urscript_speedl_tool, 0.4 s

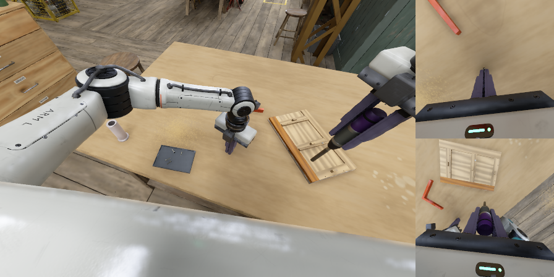R 310 283 188, 0 100 0, 29 0 -96, 29. L 87 529 291, 0 100 0, 77 0 -63, 2. Base. Camera 541, 0 84 55, 100 0 0

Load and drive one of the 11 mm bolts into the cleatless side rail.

speedl(in_tool([-0.003, -0.006, 0.002, 0.00, -0.02, -0.04]), a=5) # right
rq_move(255) # right
speedl(in_tool([0.001, -0.001, -0.007, 0.00, 0.00, 0.00]), a=5) # left
rq_move(255) # left
set_base([0.000, 0.000, 0.000])
